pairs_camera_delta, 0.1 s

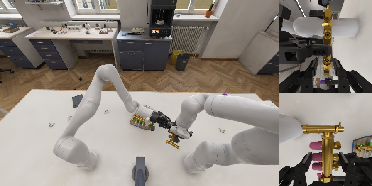R 225 251 659, 0 67 74, -86 -38 34, 69. L 210 215 701, 86 38 -35, 0 68 73, 42. Camera 826, 0 -68 -73

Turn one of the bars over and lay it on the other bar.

R: position x=+4 y=-6 z=+1 rotation rx=+0.0 ry=+0.5 rz=+0.6 grip=-10 | L: position x=-34 y=-17 z=+12 rotation rx=+1.5 ry=+0.3 rz=+0.0
